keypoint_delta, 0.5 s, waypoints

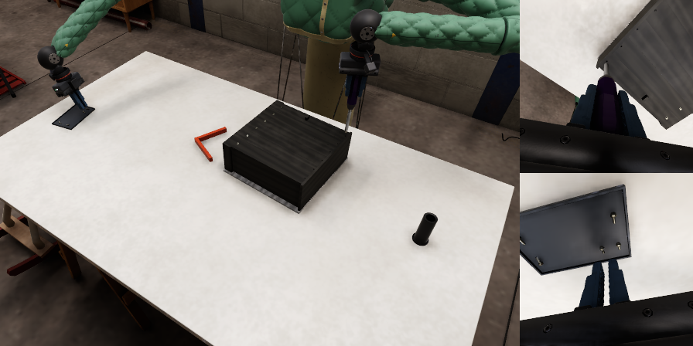R -724 957 1327, 31 94 -13, 37 0 93, 8. L 287 697 1033, 0 100 0, -99 0 12, 27. Base. Camera 1758, 0 71 70, 100 0 0

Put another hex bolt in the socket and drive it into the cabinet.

R501517501497501494501501502 L499507497510500498490500501 B500500500
